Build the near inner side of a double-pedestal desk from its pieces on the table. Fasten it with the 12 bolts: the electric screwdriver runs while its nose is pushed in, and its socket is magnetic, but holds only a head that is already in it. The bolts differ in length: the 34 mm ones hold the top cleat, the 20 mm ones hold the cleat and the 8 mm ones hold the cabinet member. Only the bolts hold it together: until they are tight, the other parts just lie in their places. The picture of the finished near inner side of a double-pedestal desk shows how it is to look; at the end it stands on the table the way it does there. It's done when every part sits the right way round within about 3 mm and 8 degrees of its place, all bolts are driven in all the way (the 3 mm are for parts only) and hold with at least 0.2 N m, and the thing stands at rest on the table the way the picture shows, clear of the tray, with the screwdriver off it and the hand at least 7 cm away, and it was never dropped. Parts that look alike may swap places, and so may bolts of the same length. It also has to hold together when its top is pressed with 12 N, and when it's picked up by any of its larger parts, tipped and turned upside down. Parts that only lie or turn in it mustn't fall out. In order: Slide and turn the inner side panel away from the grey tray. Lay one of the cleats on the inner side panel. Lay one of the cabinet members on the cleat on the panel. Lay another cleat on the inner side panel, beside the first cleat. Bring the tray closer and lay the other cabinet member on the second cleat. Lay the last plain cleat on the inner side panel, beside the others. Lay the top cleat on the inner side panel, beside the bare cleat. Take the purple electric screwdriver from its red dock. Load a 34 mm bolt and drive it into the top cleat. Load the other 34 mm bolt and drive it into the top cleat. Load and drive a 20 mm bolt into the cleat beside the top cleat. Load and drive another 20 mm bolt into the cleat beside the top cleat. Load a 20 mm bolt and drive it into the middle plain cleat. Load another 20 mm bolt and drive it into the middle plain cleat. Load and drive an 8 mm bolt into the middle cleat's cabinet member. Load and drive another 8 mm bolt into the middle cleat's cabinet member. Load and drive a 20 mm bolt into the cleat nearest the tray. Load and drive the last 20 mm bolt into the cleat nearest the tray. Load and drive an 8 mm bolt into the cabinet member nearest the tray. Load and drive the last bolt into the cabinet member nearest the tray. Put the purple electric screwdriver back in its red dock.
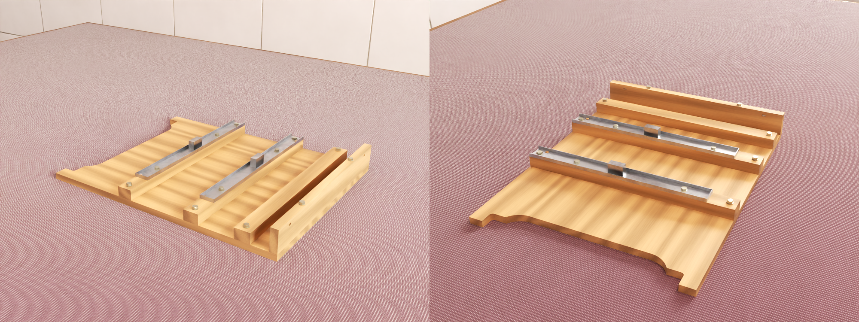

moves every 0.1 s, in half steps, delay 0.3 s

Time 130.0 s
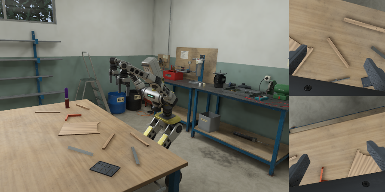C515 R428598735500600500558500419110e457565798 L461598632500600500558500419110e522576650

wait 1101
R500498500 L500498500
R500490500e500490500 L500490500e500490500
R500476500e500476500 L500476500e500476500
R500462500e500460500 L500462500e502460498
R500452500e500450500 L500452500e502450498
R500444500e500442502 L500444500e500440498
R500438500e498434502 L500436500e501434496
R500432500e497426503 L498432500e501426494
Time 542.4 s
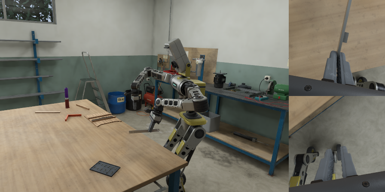C515 R481650696501600500467500594016e507571759 L520650577468594491474500596004e593586538

L502500498 B473498584
R500500502 L500500500 B474498583
R499500504 L496500501 B475498580
R498500508 L491500502 B476498576
R497500512500502500500 L489500504500502500500 B477498572
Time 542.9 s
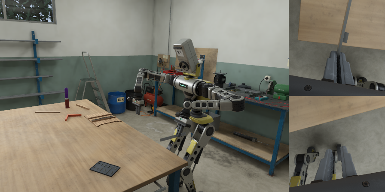C515 R492650664501600500439500579016e496571732 L566650563472594481445500584004e648586549

R497500514500504500500 L487498505 B478499568
R496500516 L485498505500504500500 B480499563
R494500517500504502500 L483500502500504500500 B482499558
R492500519500506500500 L479500503500506500500 B483499552
R491500521500506500500 L477500503498506500500 B485500545
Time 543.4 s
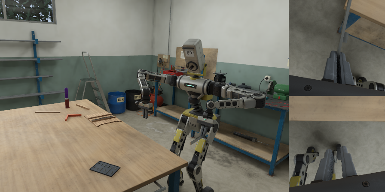C515 R506650646501600501423500564016e494571715 L600650564477594476427500569004e680586566

R491500523500506500500 L475500501498506500500 B488500537
R488500524500506500500 L473500500500506500500 B491500530
R488502526500506500500 L471500502500506500500 B493500522
R488502526500506500500 L471500502500506500500 B495500515
R488500526500508500500e500496529 L471500502500508500500
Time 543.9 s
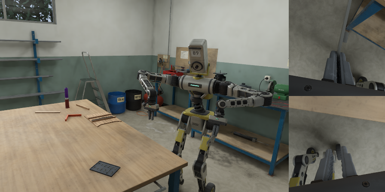C515 R516650638500600501415500553016e495572703 L620650569481594473420501559004e702587584

R488500524500508500500 L471500502500508500500e475498484
R489500520500506500500e498500526 L475498501500506500500
R495500515 L484500500
R498502508
L498498500500500502500
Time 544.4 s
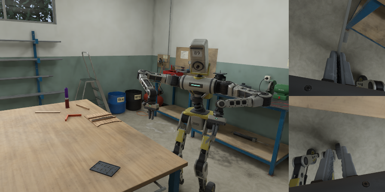C515 R515650643500600500417500556016e495571708 L617650570480594473422501562004e699588583

hold
R500500502
hold
R500500500
R500500500
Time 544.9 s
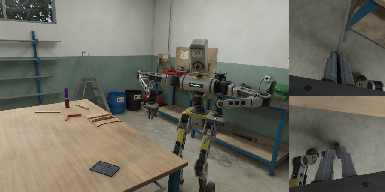C515 R515650644500600500418500557016e495572710 L616650570479594473422500563004e699588582

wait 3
B501500502
R501500494500498500500 L506500499500498500500 B506500509
R505500485500496500500 L516500500500496500500 B515500520
R513500470500492500500 L529500498500494500500 B524501533
R517502463500490500500 L537502498500490500500 B533501545
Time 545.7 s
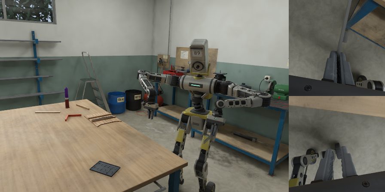C515 R515650644500600500417500556016e495572709 L616650570479594473422500562004e699588582

R519500463500490500500 L543502501500488500500 B540502555
R518500465500490500500 L538500504500490500500 B545503564
R519500469500492500500 L534500505500492500500 B550503570
R517500477500492500500 L527500506500492500500 B553503575
R512500484500494500500 L519500506 B555504578
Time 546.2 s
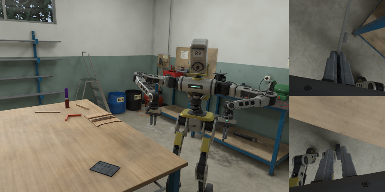C515 R520650601500600500405500532016e486571660 L638650557487594468408500539004e715587589

R510500490500496500500 L513500507500496500500 B556505578
L509502504 B555504577
L502500500 B552503573
R493500505500502500500 L495500497500502500500 B547503568
R488500508500504500500 L490498492500504500500 B542503560
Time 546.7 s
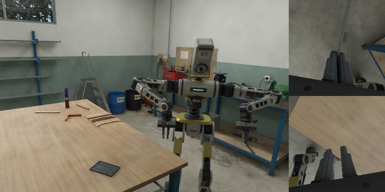C515 R540650547500600501400500500016e490571593 L666650543498594466400500507004e728586599

R483500511500506500500 L486500489500506500500 B536502551
R477500513500506500500 L479498483500508500500 B529501541
R469500518498508500500 L474498478500508500500 B521501530
R467498519498510500500 L471498475500510500500 B512500517
R463498520500510500500 L467498474498510500500
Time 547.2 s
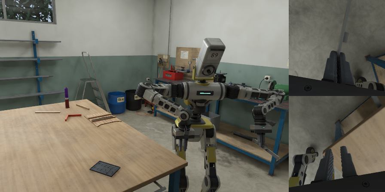C515 R558651515500600501402500482016e499572551 L682650534503594467400500490004e733587600

R461500518500510500500 L466498476498510500500
R472500514500508500500 L475498482500508500500
R488500508 L488500489500504500500
R495500503
R496500501500502500500 L498500498
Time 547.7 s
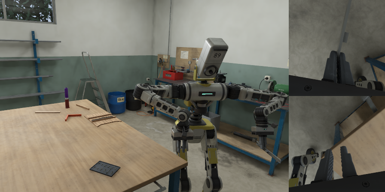C515 R552650516500600500401500488016e494573552 L677650527502594466400500496004e731589591

hold
hold
hold
hold
hold
hold
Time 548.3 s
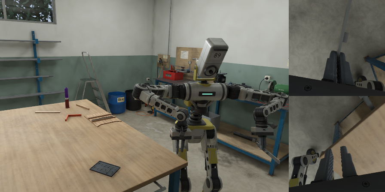C515 R551650516500600500401500489016e493573553 L677650526502594466400500496004e731589590

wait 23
R498500500500500500503
R490502500500498500500
R478504499500494500509
R461506499502488502500
R445510500502484502514
R426512502502480502500
R409514502503476505515
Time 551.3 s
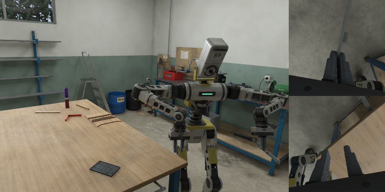C515 R547651516499600501401499485028e491574556 L677650526502594466400500496004e731589590

R400512500503472505500
R398514500503470505515
R396516499503470505500
R392516498503470505515
R392516498503470505500
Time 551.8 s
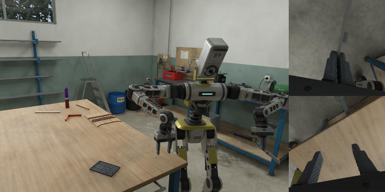C515 R523655516496600502407497462072e482579569 L677650526502594466400500496004e731589590

R396516499503472505513
R398516498503472503500
R398516498505470503508
R398516500505470505500
R398514500505470505500
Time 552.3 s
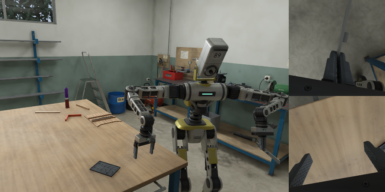C515 R495659516492600504421496439100e478582579 L677650526502594466400500496004e731589590

R396514497505470503500
R396514497505470503500
R398512498503472503500
R403512501503474503500
R418512500503476503500
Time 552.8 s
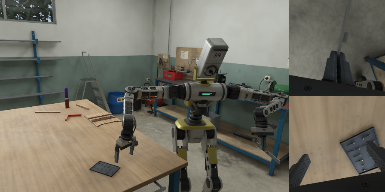C515 R467663515488599507440498420108e478583579 L677650526502594466400500496004e731589590

R435512498503480503500
R455506498503486503500
R471502500502492502500
R486500499
hold
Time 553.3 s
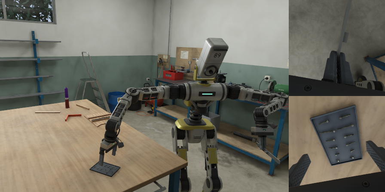C515 R447666515485599508457500410108e480585573 L677650526502594466400500496004e731589590

hold
hold
hold
hold
hold
hold
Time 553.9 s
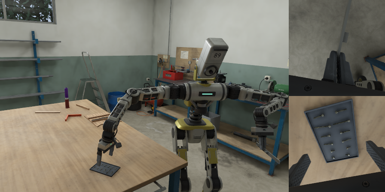C515 R445666515484599507458500409108e481585572 L677650526502594466400500496004e731589590

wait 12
R500502500
R500510500
R500520498
R500532498
R500540498
R500542498
R498538498
R501528496
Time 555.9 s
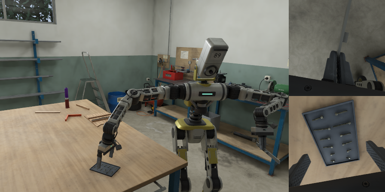C515 R445671515484599507458500409108e482587569 L677650526502594466400500496004e731589590

R500518498
R500510500
R500506502
hold
hold
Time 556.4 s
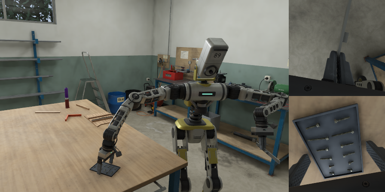C515 R445679514484599507458500409108e484591566 L677650526502594466400500496004e731589590

hold
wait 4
R500500500500500500460
R500500500502500500460
R498500498500500502490
R498500498500498502490
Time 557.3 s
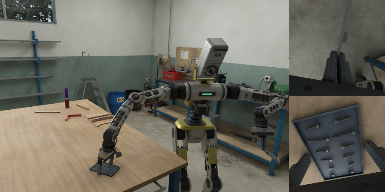C515 R445679514484599507458500409102e484591566 L677650526502594466400500496004e731589590

R498500498500498500490
hold
hold
hold
hold
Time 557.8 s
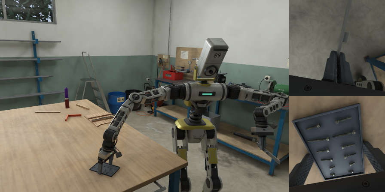C515 R445679514484598508458501409096e484591566 L677650526502594466400500496004e731589590

hold
hold
hold
hold
hold
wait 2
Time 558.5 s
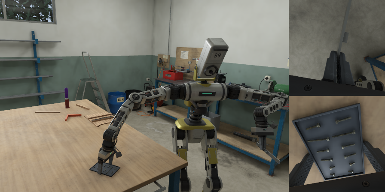C515 R445679514484598508458501409096e484591566 L677650526502594466400500496004e731589590

hold
hold
hold
hold
hold
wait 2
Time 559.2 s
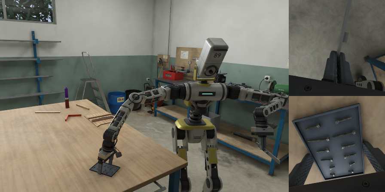C515 R445679514484598508459501409096e484591566 L677650526502594466400500496004e731589590

hold
hold
hold
hold
hold
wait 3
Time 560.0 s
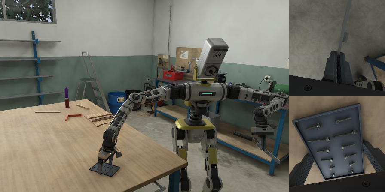C515 R445679514484598508459500409096e484591566 L677650526502594466400500496004e731589590

hold
hold
hold
hold
hold
hold
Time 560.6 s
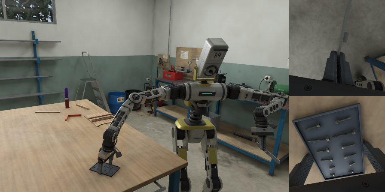C515 R445679514484598508459501409096e484591566 L677650526502594466400500496004e731589590

hold
hold
hold
hold
hold
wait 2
